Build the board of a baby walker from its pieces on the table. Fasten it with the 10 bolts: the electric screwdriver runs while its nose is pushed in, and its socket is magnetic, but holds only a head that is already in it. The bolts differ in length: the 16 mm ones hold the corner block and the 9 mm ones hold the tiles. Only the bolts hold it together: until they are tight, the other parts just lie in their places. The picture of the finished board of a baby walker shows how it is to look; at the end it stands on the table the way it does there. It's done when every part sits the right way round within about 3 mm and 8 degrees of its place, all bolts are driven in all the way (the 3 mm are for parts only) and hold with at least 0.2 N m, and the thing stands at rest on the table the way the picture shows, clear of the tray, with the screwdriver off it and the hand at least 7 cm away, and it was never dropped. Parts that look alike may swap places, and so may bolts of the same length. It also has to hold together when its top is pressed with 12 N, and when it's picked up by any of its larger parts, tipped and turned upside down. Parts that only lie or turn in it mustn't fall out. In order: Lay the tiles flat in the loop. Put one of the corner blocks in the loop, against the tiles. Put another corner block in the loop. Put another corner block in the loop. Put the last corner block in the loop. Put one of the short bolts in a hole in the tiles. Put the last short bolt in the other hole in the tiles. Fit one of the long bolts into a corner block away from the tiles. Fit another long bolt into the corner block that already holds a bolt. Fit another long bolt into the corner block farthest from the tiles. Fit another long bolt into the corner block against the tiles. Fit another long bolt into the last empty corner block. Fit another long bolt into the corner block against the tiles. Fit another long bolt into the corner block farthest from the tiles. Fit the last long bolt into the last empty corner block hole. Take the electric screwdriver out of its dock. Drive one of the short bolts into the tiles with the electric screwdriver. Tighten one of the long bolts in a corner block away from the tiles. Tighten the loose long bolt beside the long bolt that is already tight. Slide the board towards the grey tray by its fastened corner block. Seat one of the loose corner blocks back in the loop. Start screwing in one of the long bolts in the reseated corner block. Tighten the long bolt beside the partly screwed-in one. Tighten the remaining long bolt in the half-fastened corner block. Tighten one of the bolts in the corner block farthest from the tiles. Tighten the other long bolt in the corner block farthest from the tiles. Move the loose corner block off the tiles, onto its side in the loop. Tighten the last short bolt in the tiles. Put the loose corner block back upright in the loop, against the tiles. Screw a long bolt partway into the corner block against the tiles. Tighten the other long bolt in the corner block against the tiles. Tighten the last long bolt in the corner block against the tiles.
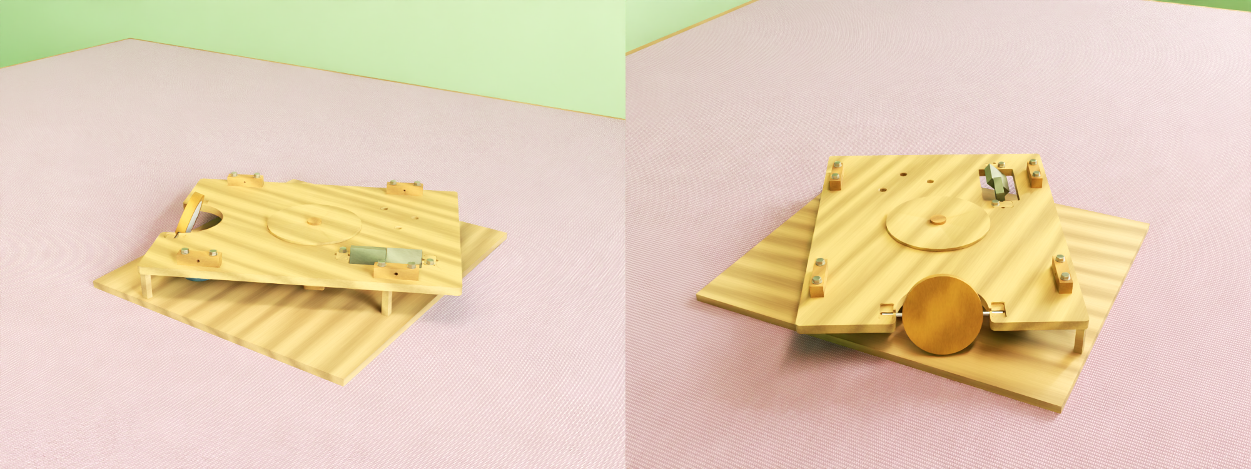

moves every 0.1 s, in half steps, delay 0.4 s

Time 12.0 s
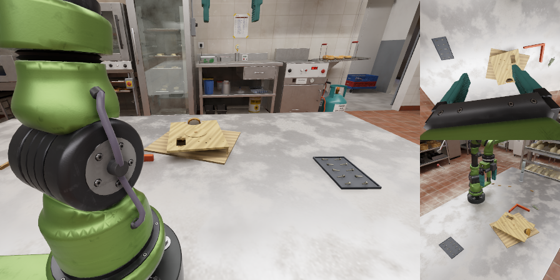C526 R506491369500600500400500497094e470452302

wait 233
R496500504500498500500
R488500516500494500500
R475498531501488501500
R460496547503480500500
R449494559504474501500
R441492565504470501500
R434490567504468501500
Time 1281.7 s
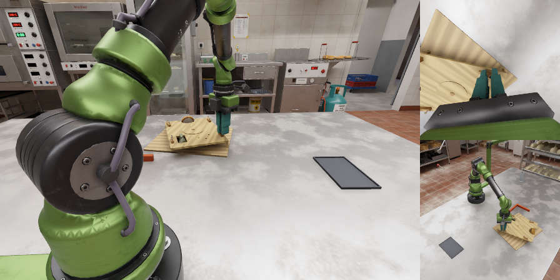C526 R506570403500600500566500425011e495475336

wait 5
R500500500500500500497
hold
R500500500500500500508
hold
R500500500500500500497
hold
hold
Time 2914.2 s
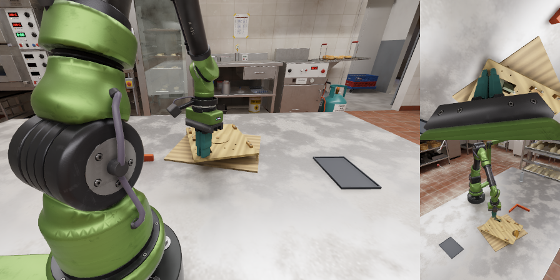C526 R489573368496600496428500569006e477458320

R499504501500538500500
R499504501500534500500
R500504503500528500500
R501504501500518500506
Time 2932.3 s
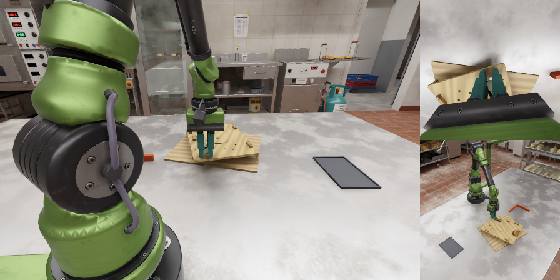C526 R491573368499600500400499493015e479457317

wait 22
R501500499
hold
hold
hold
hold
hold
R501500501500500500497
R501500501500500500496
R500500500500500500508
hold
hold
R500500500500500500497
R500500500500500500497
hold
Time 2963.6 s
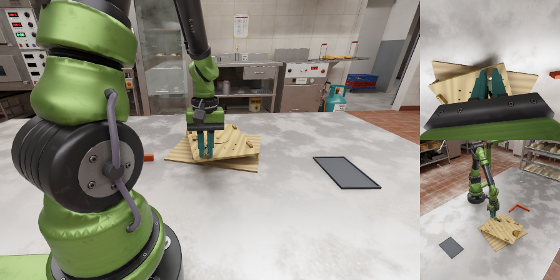C526 R491572367500600500400500493014e478457317

hold
hold
hold
R501500501
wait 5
R500498500500500500495
hold
R500500500
hold
R500500500500500500504
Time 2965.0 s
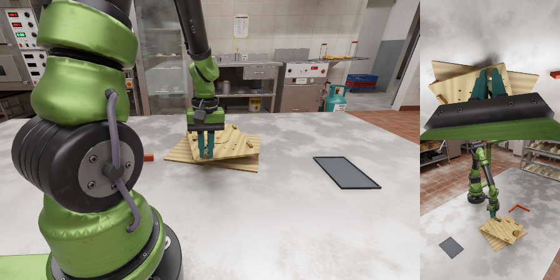C526 R491573368500600500400500493014e478457317

R500500500500500500504
R500500500500500500504
R500500500500500500504
hold
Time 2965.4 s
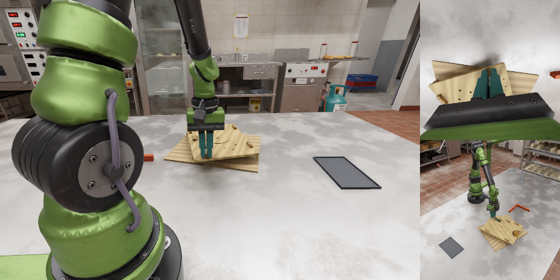C526 R491572368500600500400500493007e478457317

hold
hold
hold
hold
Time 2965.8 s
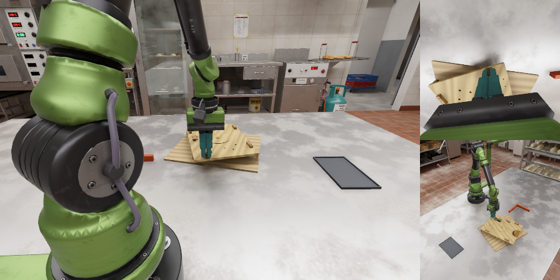C526 R491572368500600500400500493005e478457317

hold
R500502500
hold
R500504500500502500500
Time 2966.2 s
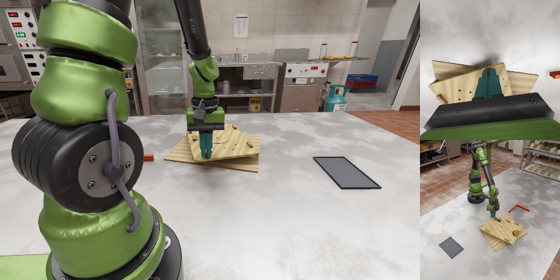C526 R491572368500600500400500493005e478457317

R500504500500508500500
R499504499500518500500
R497504500500526500500
R497504500497530500500
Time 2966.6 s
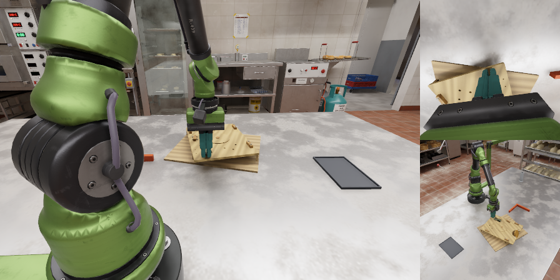C526 R491572368500600500400500493005e478457317

R497504500497532500500
R497504500500532500500
R497504500500532500500
R497504500500532500500
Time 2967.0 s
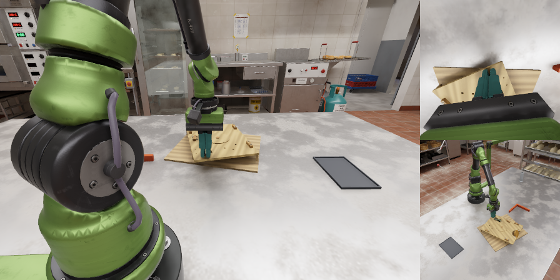C526 R491572368500600500400500507005e477457317

R497504500500532500500
R497504500500532500500
R497502500500532500500
R497502500500532500500
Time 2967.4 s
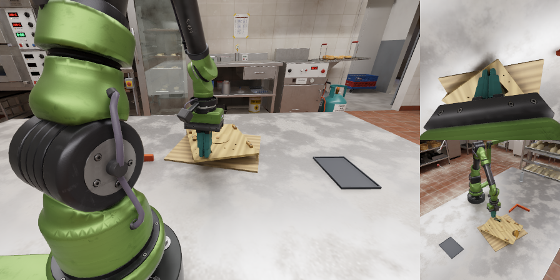C526 R490572368500600499405500530005e476457318

R497502500500532500500
R497502500499532501500
R497502500499532501500
R497502500500532500500
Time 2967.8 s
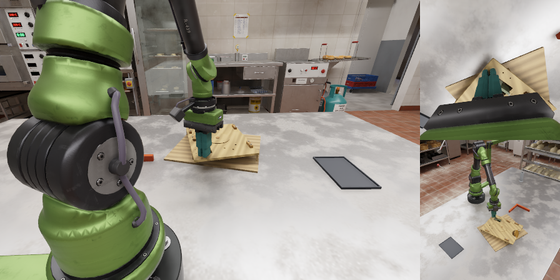C526 R490572368500600500414500551005e475457318

R499502501500532500500e504502501
R499502501500530500500
R499502501499530501500
R499502501500532500500
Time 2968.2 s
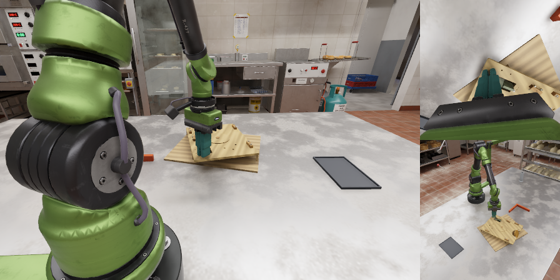C526 R490572368500600500428500570005e474457319

R499502501500532500500
R499502501500532500500
R499502501499532501500
R499504501500528500500
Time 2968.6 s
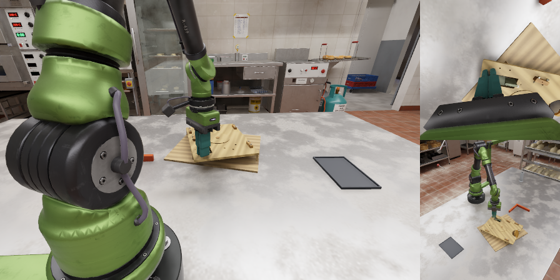C526 R489572369499600500446500584005e474457319

R500504500500522500500
R500504500500514500500
hold
hold
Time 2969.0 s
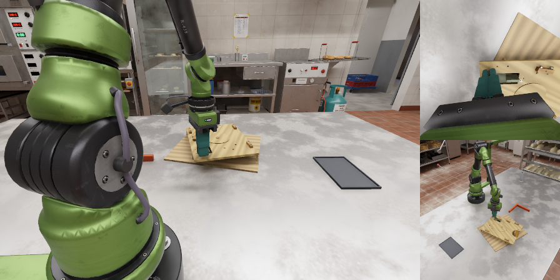C526 R489572369499600500467500594005e473457320

hold
hold
hold
hold
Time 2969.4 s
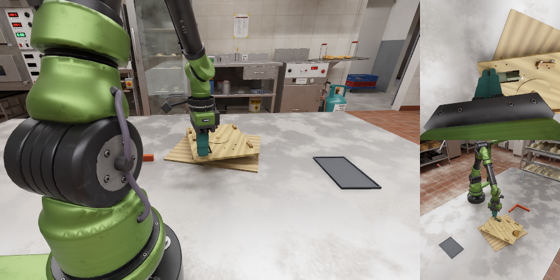C526 R489572369500600500476500597005e472457320

R501504499499498501514
R501504499499498501510
hold
hold
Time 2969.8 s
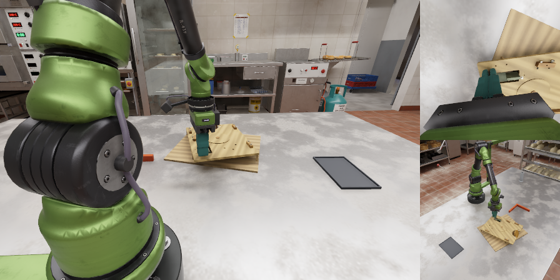C526 R489572369500600500476500597005e472457320

hold
hold
hold
R499498501501494499500
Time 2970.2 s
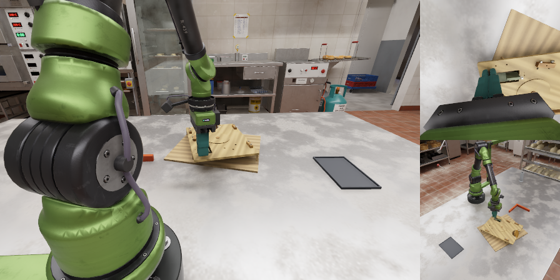C526 R489572369499600500475500597008e472457320

R499496501501486499500
R499496499500476500500
R500498497500468500500
R501500499500464500500
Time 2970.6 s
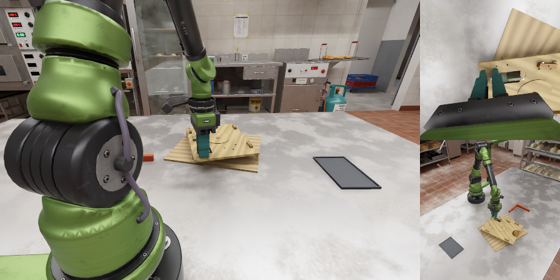C526 R489573369499600500475500597015e473457320

R501502499500462500500
R503502497500462500500
R503500494500462500500
R501498496500462500500
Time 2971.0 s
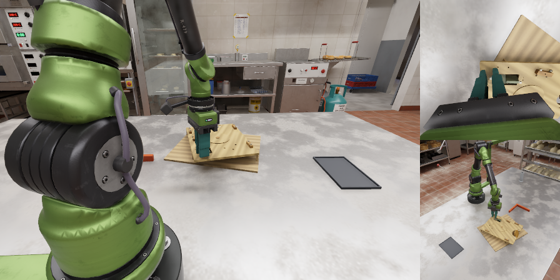C526 R489572369500600500457500590015e473457320

R501498499500462500500
R501500499500462500500
R504500498500464500500
R504500498500464500500
